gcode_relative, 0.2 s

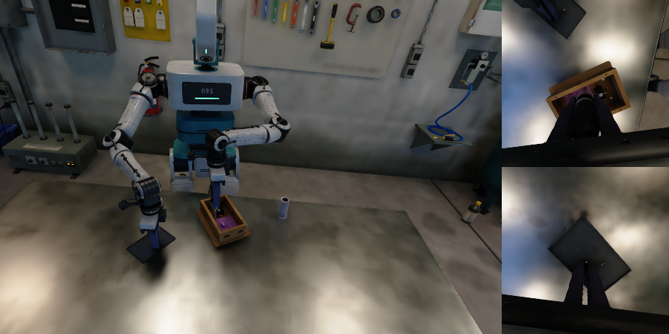R 575 -210 16, 0 0 -100, -99 13 0, 8. L 508 11 150, 0 0 -100, -100 -3 0, 34. Base. Camera 1312 -71 855, -80 20 -56, 19 98 9

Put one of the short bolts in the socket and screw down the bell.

T1 G91 G1 X-0.5 Y0.2 Z0.4 A0.0 B0.0 C0.0 S0.0
T2 G91 G1 X0.0 Y0.0 Z0.0 A0.0 B0.0 C0.0 S24.2
